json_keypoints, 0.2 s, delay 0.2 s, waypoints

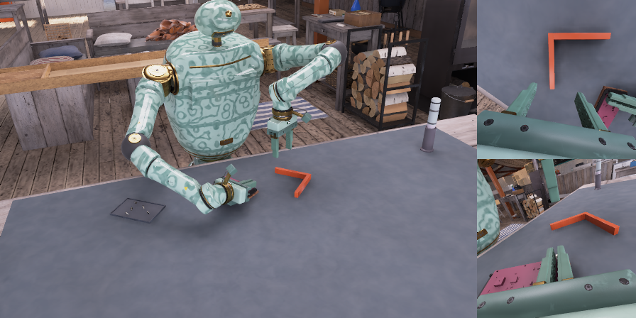R 521 -96 795, -33 91 -23, 94 34 0, 6. L 485 53 864, -1 0 -100, 34 -94 0, 68. Base. Camera 1531 -666 1503, -78 41 -47, 49 87 -5
{"right": {"points": [560.6, -205.3, 823.1, 508.5, -100.0, 795.1, 533.0, -91.1, 795.1]}, "left": {"points": [485.6, 52.6, 983.7, 500.0, 11.4, 863.5, 469.8, 94.2, 863.8]}, "base": [0.0, 0.0, 0.000]}

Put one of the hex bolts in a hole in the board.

{"right": {"points": [560.9, -205.6, 820.5, 510.1, -99.9, 792.4, 531.9, -92.0, 792.4]}, "left": {"points": [486.3, 52.8, 983.1, 500.1, 10.8, 863.1, 469.9, 93.7, 863.0]}, "base": [-0.1, 0.5, 0.001]}
